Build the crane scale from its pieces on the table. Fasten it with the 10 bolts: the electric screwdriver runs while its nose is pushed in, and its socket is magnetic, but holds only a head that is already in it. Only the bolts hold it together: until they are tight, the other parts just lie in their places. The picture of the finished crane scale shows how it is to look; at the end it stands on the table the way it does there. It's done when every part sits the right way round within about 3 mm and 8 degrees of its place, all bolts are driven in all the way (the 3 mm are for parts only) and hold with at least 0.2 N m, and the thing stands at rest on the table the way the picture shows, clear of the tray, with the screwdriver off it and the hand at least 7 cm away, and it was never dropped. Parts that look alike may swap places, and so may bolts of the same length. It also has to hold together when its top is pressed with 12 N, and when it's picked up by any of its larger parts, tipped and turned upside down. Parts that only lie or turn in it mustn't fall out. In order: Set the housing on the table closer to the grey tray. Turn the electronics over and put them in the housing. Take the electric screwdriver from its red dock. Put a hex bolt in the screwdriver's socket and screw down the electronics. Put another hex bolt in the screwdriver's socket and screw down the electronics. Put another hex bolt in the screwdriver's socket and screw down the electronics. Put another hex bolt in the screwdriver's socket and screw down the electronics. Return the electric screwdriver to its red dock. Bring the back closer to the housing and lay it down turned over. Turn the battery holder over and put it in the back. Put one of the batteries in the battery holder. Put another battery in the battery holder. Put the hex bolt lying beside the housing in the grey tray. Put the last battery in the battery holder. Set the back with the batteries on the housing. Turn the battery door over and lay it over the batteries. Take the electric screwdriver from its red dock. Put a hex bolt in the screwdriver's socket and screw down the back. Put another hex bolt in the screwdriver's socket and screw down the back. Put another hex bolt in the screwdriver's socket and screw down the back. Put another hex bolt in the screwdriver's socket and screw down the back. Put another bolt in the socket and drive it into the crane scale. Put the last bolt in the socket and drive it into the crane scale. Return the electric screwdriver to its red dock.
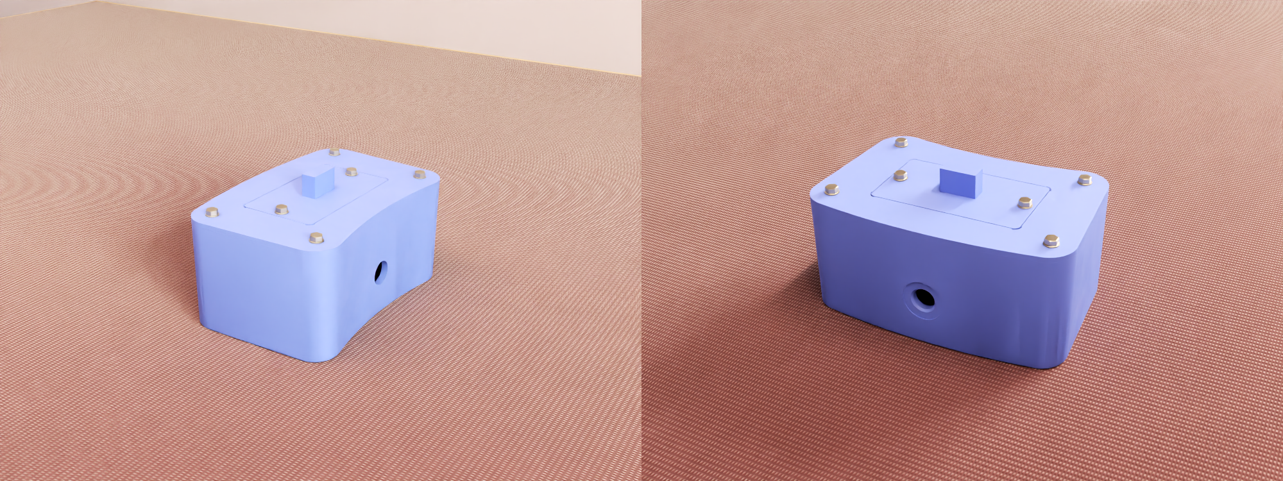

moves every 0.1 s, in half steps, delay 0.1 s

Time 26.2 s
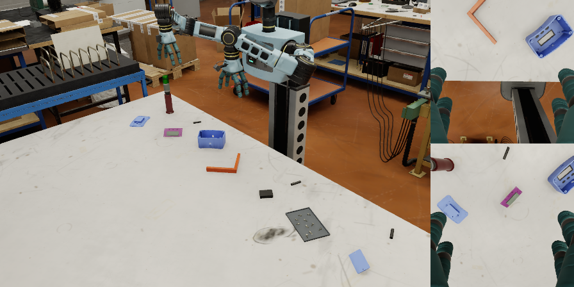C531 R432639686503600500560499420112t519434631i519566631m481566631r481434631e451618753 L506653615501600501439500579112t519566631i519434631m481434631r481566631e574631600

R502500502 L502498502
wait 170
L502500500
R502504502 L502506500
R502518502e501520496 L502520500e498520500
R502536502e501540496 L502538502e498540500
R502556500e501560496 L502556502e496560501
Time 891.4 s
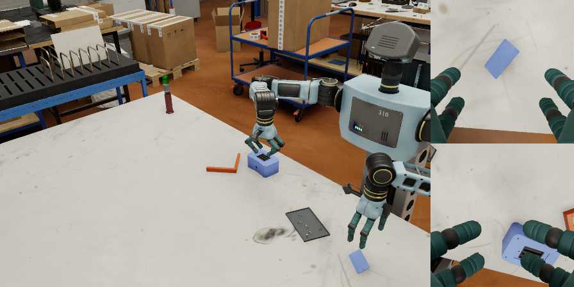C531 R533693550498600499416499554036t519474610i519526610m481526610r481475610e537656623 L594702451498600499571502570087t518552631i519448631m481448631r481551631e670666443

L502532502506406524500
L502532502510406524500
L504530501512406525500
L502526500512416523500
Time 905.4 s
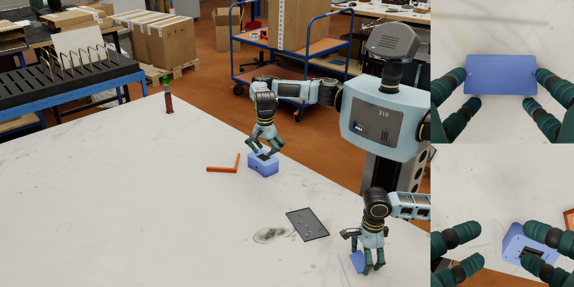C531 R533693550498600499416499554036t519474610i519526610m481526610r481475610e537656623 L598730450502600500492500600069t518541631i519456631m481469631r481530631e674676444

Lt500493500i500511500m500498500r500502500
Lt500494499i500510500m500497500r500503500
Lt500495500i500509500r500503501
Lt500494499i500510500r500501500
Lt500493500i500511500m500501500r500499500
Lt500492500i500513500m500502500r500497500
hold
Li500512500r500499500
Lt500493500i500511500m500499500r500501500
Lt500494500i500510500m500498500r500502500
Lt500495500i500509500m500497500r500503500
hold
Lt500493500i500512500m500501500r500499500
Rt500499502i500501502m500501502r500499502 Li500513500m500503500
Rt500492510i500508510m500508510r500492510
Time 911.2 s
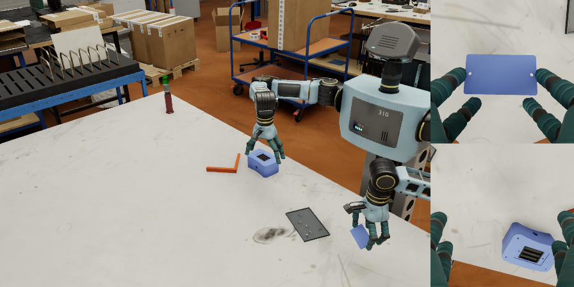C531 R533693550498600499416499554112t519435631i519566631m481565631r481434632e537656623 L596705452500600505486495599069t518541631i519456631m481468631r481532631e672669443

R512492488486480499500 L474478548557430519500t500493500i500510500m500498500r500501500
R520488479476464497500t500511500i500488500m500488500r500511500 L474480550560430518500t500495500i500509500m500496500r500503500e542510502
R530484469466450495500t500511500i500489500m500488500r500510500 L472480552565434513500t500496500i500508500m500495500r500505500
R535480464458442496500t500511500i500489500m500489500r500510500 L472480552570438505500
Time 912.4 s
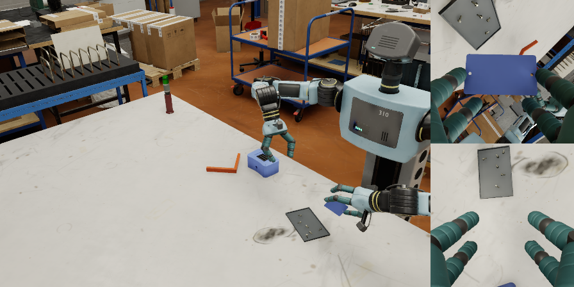C531 R545686533519585451404507474047t519470631i519533631m481532631r481465631e540661631 L581694478450547573424435490069t518541631i519456631m481469631r481531631e685678445

R537482454435442520500t500504500i500495500m500495500r500505500 L472486552591478481500
R538492450439448519500i500496500r500505500e505520507 L469486557585480482500t500493500i500512500m500501500r500499500
R540508442455462514500t500504499i500493499m500493499r500505499 L463488564570484485500t500492500i500513500m500503500r500496500
R538524438472476509500t500501500i500498500m500499500r500503500 L458490567551490489500i500514499
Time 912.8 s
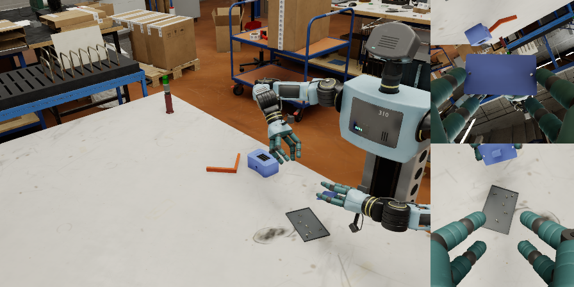C531 R551683524530567432417483447033t519476631i519525631m481525631r481474631e542664634 L576691487443514581422458453069t518541631i519456631m481466631r481534631e684686448

R534534439r500501500 L457494563530494494500i500513499m500503499e462528515
R526534450t500499500 L465498552m500501500r500499500
R518524469t500499500m500501500 L479500535t500493500i500510500m500499500r500502500
Lt500494499i500509500m500497500r500503500
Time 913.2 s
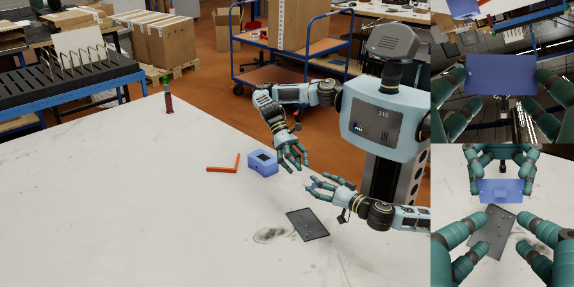C531 R556687515535560428424473441030t519477631i519523631m481523631r481477631e540667628 L569689497440499580423475441069t518541631i519456631m481469631r481530631e679691451

R505504497 Lt500495500i500508500m500496500r500504500
hold
Lt500494500i500510500m500499500r500501500
Lt500492500i500513500m500503500r500497500
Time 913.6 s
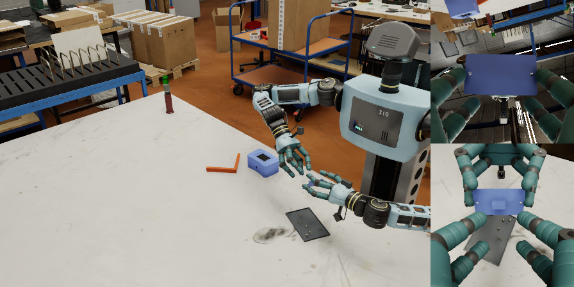C531 R557689513535560428424473441031t519477631i519523631m481524631r481477631e539668626 L568689499439499580423475441069t518541631i519456631m481466631r481534631e678692451

Lm500504500
Lr500496500
hold
Li500512500m500499500r500500499
Lt500494500i500510500m500498500r500502500
Li500509500m500497500r500504500
Lt500495500m500497500
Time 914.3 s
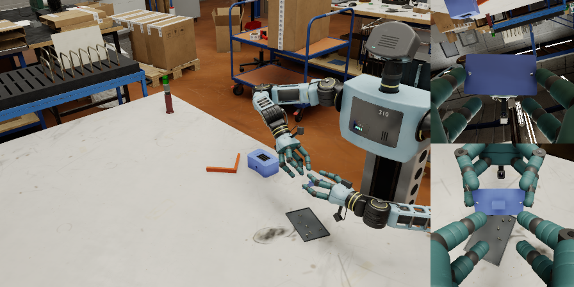C531 R557689513535560428424473441031t519477631i519523631m481524631r481477631e539668626 L568690499439499580423474441069t518541631i519456631m481468631r481532631e678692451

Lt500494500m500498500r500502500
Lt500493500i500512500m500502500r500498500
Lt500492500i500513500m500503500r500497500
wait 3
Lt500493499i500511500m500499500r500501500
Lt500494499m500498500r500502500
Li500510500m500497500
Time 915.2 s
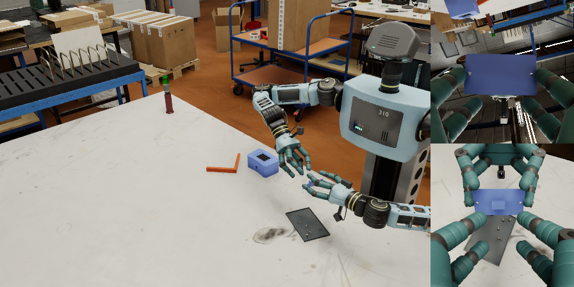C531 R557689513535560428424473441031t519477631i519523631m481524631r481477631e539668626 L568690499439499580423474441069t518541631i519456631m481469631r481531631e678692451

Lt500495500i500509500m500497500r500503500
Li500508500m500497500r500503500
hold
Lt500493500i500512500m500502500r500498500
Lt500492500i500513500m500504500r500496500
hold
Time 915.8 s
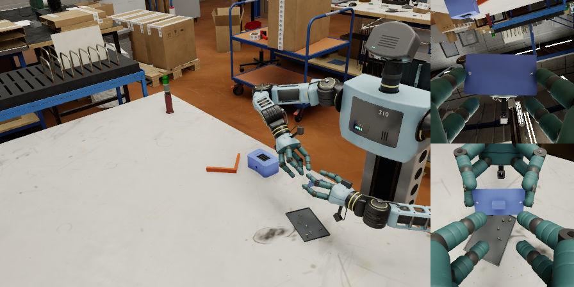C531 R557689513535560428424473441031t519477631i519523631m481524631r481477631e539668626 L568690499439499580423474441069t518541631i519456631m481466631r481533631e678692451

hold
Li500512500m500501500
Lt500494500i500510500m500498500r500502500
Lt500495500i500509500m500496500r500504500
Lt500496500i500507500m500495500r500505500
hold
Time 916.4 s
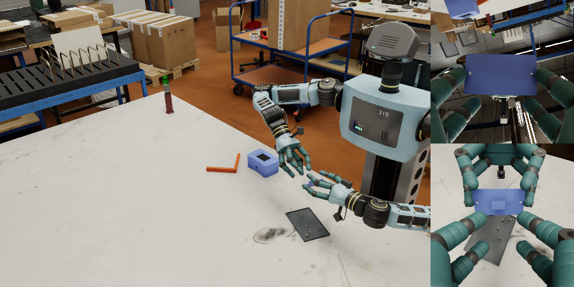C531 R557689513535560428424473441031t519477631i519523631m481524631r481477631e539668626 L568690499439499580423474441069t518541631i519456631m481468631r481532631e678692451

Lt500493500i500512500m500502500r500498500
Lt500492500i500514500m500504500r500496500
Lm500505500r500495500
hold
hold
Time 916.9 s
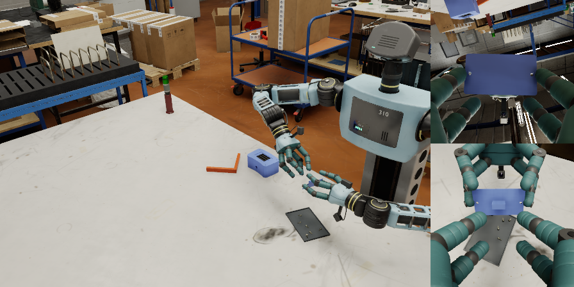C531 R557689513535560428424473441031t519477631i519523631m481524631r481477631e539668626 L568690499439499580423474441069t518541631i519456631m481468631r481532631e678692451

Lt500493500i500511500m500499500r500501500
Lt500494500i500510500m500497500r500503500
Lt500495500i500508500m500496500r500504500
Lm500496500r500504500
Lt500493500i500510500m500499500r500501500
Lt500492500i500513500m500503500r500497500
Lm500504500
hold
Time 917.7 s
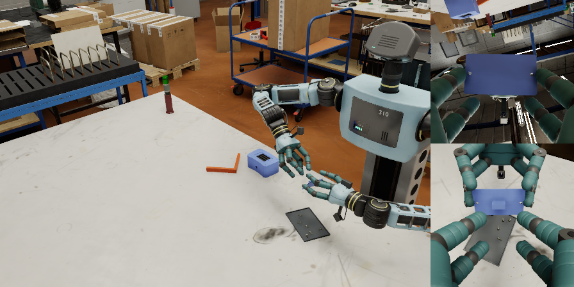C531 R557689513535560428424473441031t519477631i519523631m481524631r481477631e539668626 L568690499439499580423474441069t518541631i519456631m481466631r481533631e678692451

Lt500492499i500513499
hold
Lt500493500i500511500m500499500r500501500
Lt500495500i500509500m500497500r500503500
Lt500496500i500508500m500495500r500505500
Li500507500m500495500
Lm500497500
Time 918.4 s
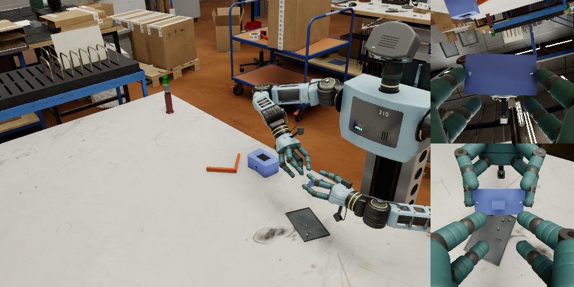C531 R557689513535560428424473441031t519477631i519523631m481524631r481477631e539668626 L568690499439499580423474441069t518541631i519456631m481467631r481533631e678692451

Lt500492500i500512500m500503500r500497500
Li500514500m500505500r500495500
hold
R505506497496500497500
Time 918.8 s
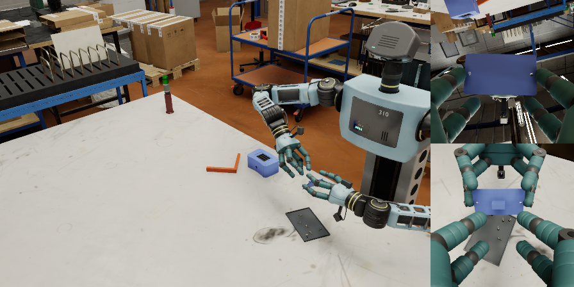C531 R557689513535560428424473441031t519477631i519523631m481524631r481477631e539668626 L568690499439499580423474441069t518541631i519456631m481468631r481532631e678692451

R512516490493498495500 Li500512500m500501500r500499500
R518526483489498492500 Lt500494500i500510500m500498500r500502500
R521532476489498494500 Lt500495500i500508500m500496500r500504500
R519532473491498494500 Li500507500m500495500r500505500
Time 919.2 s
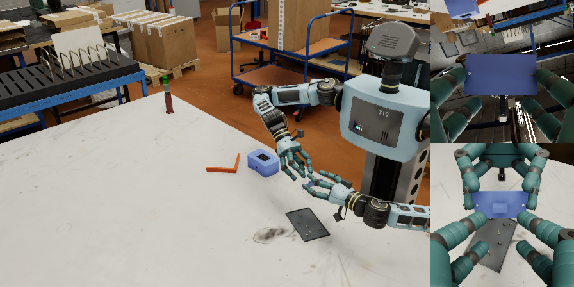C531 R559692511537556426424473441031t519477631i519523631m481524631r481477631e539669626 L568690499439499580423474441069t518541631i519456631m481469631r481531631e678692451

R517526475 Li500508500m500497500r500503500
R514518480 Lt500493500i500512500m500502500r500498500
R509512485 Lt500492500i500514500m500504500r500496500
hold
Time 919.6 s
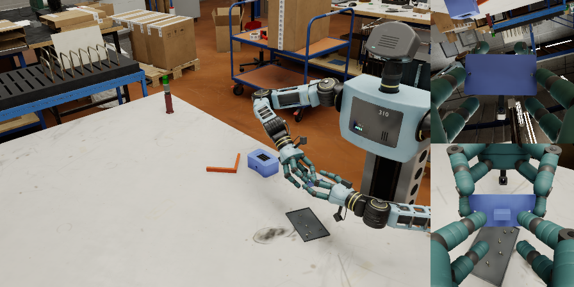C531 R561696507539553425424473441031t519477631i519523631m481524631r481477631e539673623 L568690499439499580423474441069t518541631i519456631m481466631r481534631e678692451

Lt500492499
Li500512500
Lt500493500m500499500r500500499
Lt500494500i500510500m500498500r500502500
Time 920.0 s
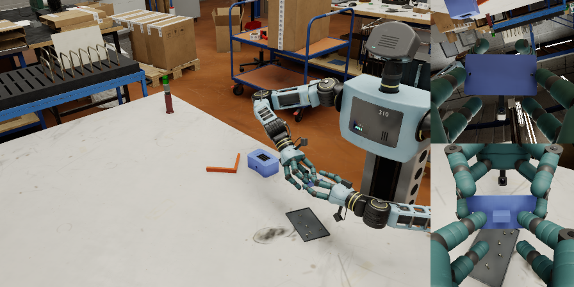C531 R561696506539553425424473442031t519477631i519523631m481524631r481477631e539673622 L568690499439499580423474441069t518541631i519456631m481469631r481531631e678692451

Lt500496500i500508500m500496500r500504500
Lm500496500r500504500
Lt500494500i500509500m500499500r500501500
Lt500493500i500512500m500502500r500498500
Lt500492500i500513500m500504500r500496500
hold
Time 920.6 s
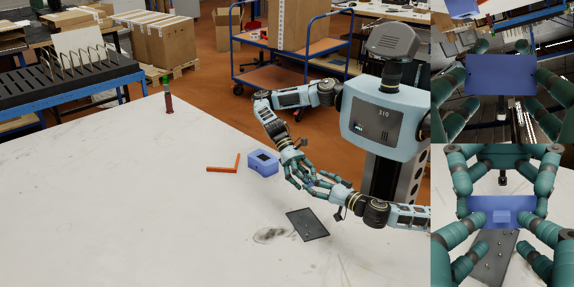C531 R561696506539553425424473442031t519477631i519523631m481524631r481477631e539673622 L568690499439499580423474441069t518541631i519456631m481467631r481533631e678692451

R502498500
R502498498 Li500512500r500499500
Lt500494500i500510500m500498500r500502500
Lt500495500i500509500m500497500r500504500
Li500508500m500496500
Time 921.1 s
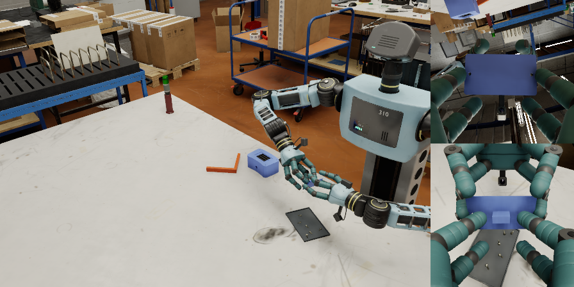C531 R561696506539553425424473442031t519477631i519523631m481524631r481477631e539673622 L568690499439499580423474441069t518541631i519456631m481469631r481531631e678692451

Rt500505500i500495500m500495500r500505500 Li500509500m500498500r500502500
Lt500492500i500513500m500502500r500498500
Rt500502500i500498500m500498500r500502500 Lm500504500r500496500
Rt500504499i500494498m500494498r500506498
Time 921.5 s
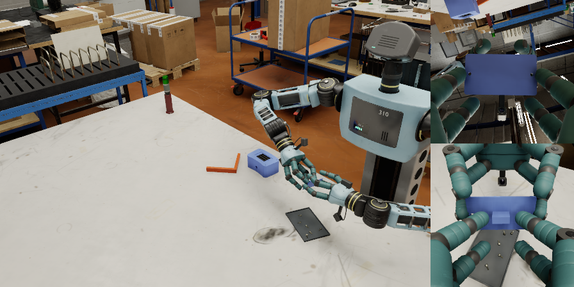C531 R561696505539553425424473442024t519480631i519520631m481521631r481480631e539673622 L568690499439499580423474441069t518541631i519456631m481466631r481533631e678692451

Rt500506498i500490497m500490497r500510497 Li500513499
Rt500507498i500490497m500490497r500510497 Li500512500m500500499r500501500
Ri500492498m500493498r500507498 Lt500494500i500510500m500498500r500502500
Rt500505499i500493498m500496499r500504499 Lt500495500i500508500m500496500r500504500
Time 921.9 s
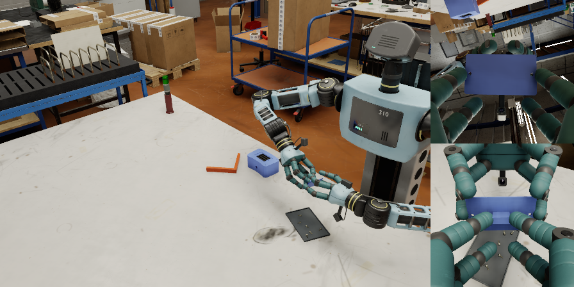C531 R561696505539553425424473442015t519484630i519514630m481513629r481488629e539673622 L568690499439499580423474441069t518541631i519456631m481470631r481530631e678692451

Ri500492498m500497500r500503500 Lm500496501
Rt500505499m500498500r500502500 Lt500494500i500510500m500499500r500501500
Rt500506499m500498500r500502500 Lt500492500i500513500m500502500r500497500
Rt500506498i500492497 Lt500492499i500514499m500504499
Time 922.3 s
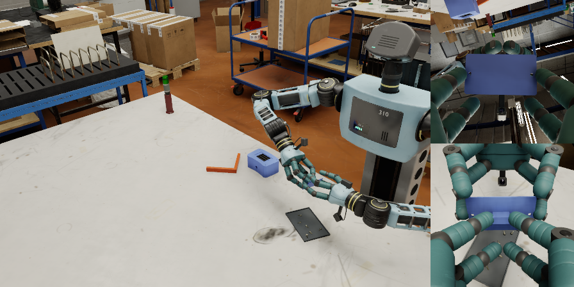C531 R561696505539553425424473442014t519484630i519514630m481508628r481492628e539673622 L568690499439499580423474441069t518541631i519456631m481466631r481533631e678692451

hold
Li500513500
Ri500491497 Lt500494500i500510500m500498500r500502500
R502500500 Lt500492500i500509500m500500501r500499500
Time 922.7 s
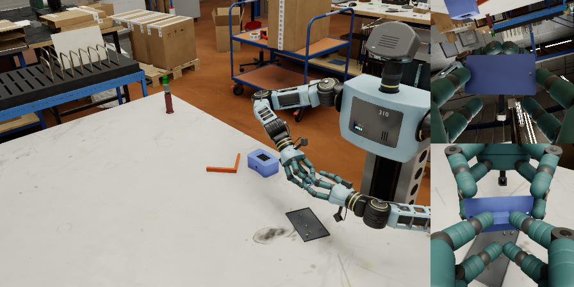C531 R561696506539553425424473442011t519486630i519513630m481508628r481493628e539673622 L568690499439499580423474441058t518537630i519463631m481470630r481531631e678692451

Rt500503499i500494498m500498499r500502499 Lt500503501i500497500m500493501r500507501
Rt500502500
Rt500502500i500498500m500497499r500503499 Lt500504500m500494500r500506500
hold
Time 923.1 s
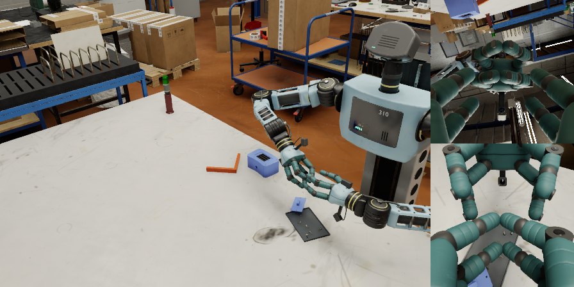C531 R561696505539553425424473442000t519491629i519505627m481507628r481493628e539673622 L568690499439499580423474441058t518537631i519463631m481464631r481536632e678692451

Rt500502500i500498500
hold
Rm500497499r500503499
Rt500502499i500497499m500496499r500504499
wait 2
Rt500502500
hold
Ri500497499
Rt500497502i500506503m500504503r500495503
hold
Rm500504502r500496502
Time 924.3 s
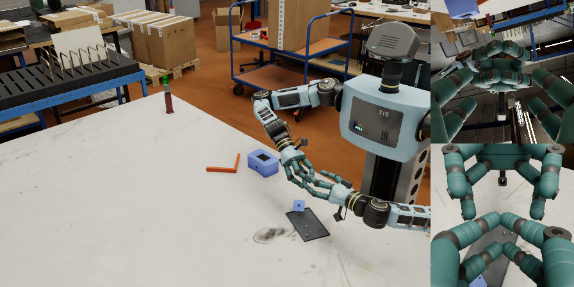C531 R561696505539553425424473442000t519491630i519506629m481507629r481493629e539673622 L568690499439499580423474441059t518538631i519462631m481462631r481538631e678692451

hold
hold
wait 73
L507500495
L502498500
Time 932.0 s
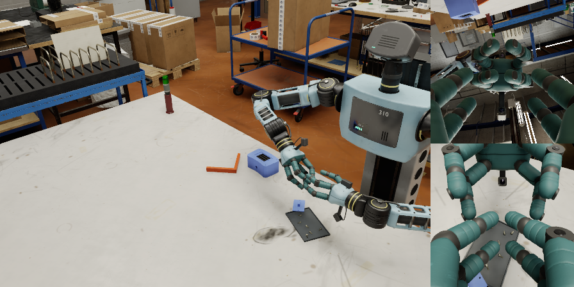C531 R561696505539553425424473442006t519489631i519511631m481511631r481489631e539673622 L568690499439499580423474441059t518538631i519462631m481462631r481538631e678692451

hold
hold
hold
L502500502
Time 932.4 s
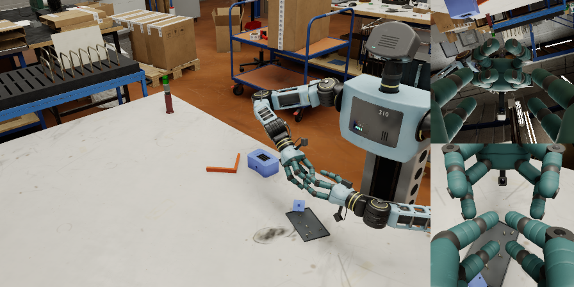C531 R561696505539553425424473442006t519489631i519511631m481511631r481489631e539673622 L568689499439499580423474441059t518538631i519462631m481462631r481538631e678692451

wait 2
L509498494
L520498479
L534498462
L545498448
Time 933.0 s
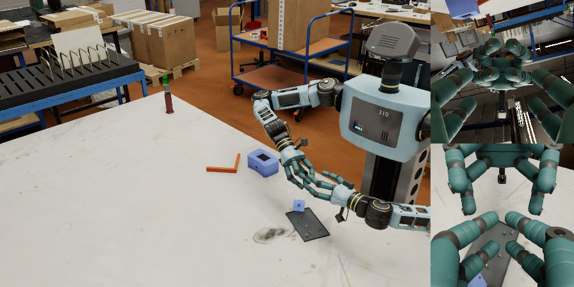C531 R561696505539553425424473442006t519489631i519511631m481511631r481489631e539673622 L570690497439499579423475441059t518538631i519462631m481462631r481538631e679691451

R498494508 L548500440489504502500
R492486521t500499500i500501500m500501500r500499500 L546500440475508503500
R488482528507508495500t500495500i500506500m500505500r500494500 L544500443454514507500
R488486530519520487500t500497500i500503500m500502500r500497500 L543498447433522511500
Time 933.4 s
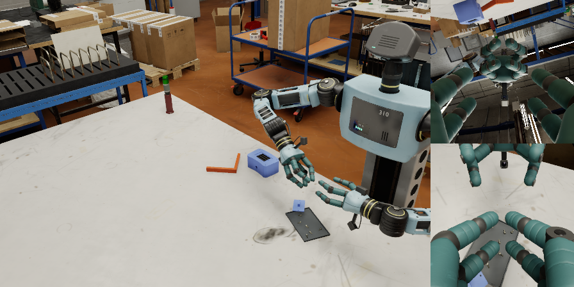C531 R561695507538553425423473442007t519488631i519511631m481512631r481489631e539673623 L577690488441504581422469445059t518538631i519462631m481462631r481538631e686688450

R493498525535536478500t500489500i500512500m500512500r500488500 L544498451418526513500
R498510520548550471500t500492500i500508500m500508500r500492500 L544500453410528513500
R501518515556560464500t500489500i500511500m500511500r500489500 L542500453408528515500
R504522511560564463500t500488500i500513500m500513500r500487500 L542500453406530514500
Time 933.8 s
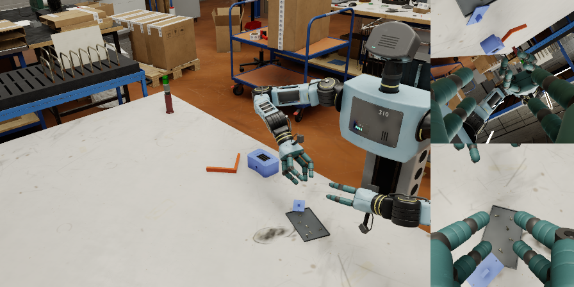C531 R560695511531563429411493455027t519478631i519521631m481521631r481479631e539669625 L584690480450536579420446475060t518538631i519462631m481462631r481538631e687680446

R504524511558568464500 L540500453408534513500
R502526513555574470500 L539500455411538507500
R504524513552580473500 L537502456418548502500
R504522513549582477500 L537502458424558493500
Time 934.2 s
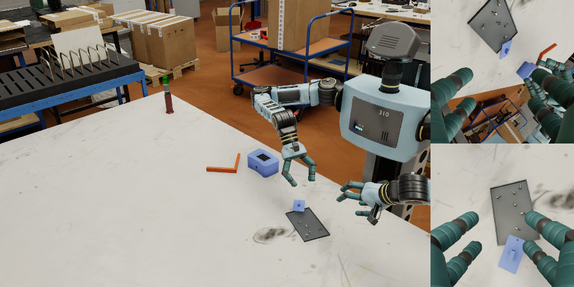C531 R560700513521579442402521494048t519468631i519532631m481532631r481468631e537666619 L590691472460569561424438520060t518538631i519462631m481462631r481538631e687673445

R504522513549584479500t500499500 L535504458427564488500
R502524513544586482500e493478444 L535502458430568484500
R504524513541588488500 L535502458430568482500
R504524513536590493500 L537498458430570480500
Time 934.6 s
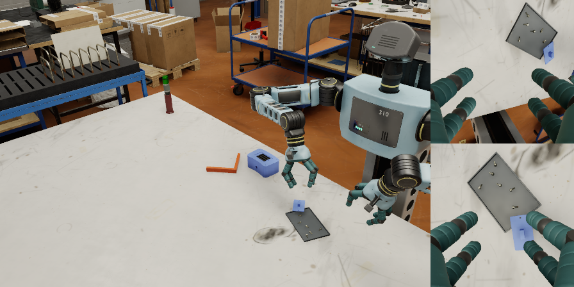C531 R561703515507591458414527544050t519467631i519533631m481532631r481467631e535664611 L596693464482591539437459566060t518538631i519462631m481462631r481538631e680669443

R504524513535592497500 L536500462434564481500e471464494
R502524513533594496500 L530500469442558485500e485456495
R502524513530594502500 L523502478458542488500
R502524513525594507500 L514500489
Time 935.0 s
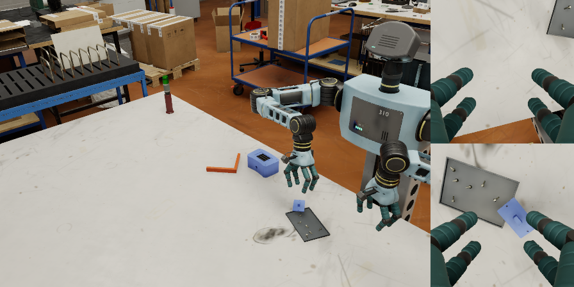C531 R561708517494597477449517584050t519467631i519533631m481533631r481467631e535662602 L602693457499600508462493592060t518538631i519462631m481462631r481538631e675664442

R504526513522594514500
R505526515517594518500
R504526513515590519500
R504522513513580519500e513494443
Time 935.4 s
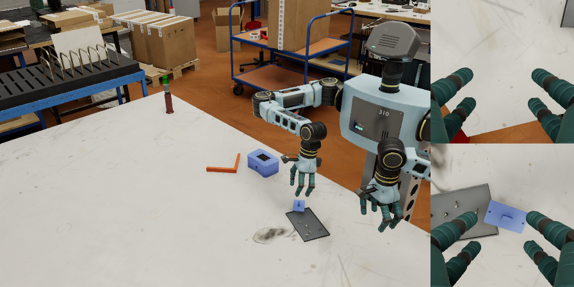C531 R561712519480598496497503600050t519467631i519533631m481533631r481467631e536661592 L603693456502600501469500595060t518538631i519462631m481462631r481538631e675661442

R500516508511560514500 Le500494500
R501508506506536509500
hold
R501502504
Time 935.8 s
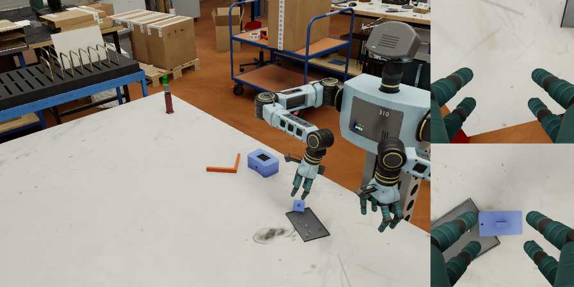C531 R561715520474596509529499596050t519467631i519533631m481533631r481467631e538660584 L603693456502600501469500595060t518538631i519462631m481462631r481538631e675661442

hold
hold
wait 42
R502502502497498493500t500505500i500495500m500495500r500505500
R506506501489496482500
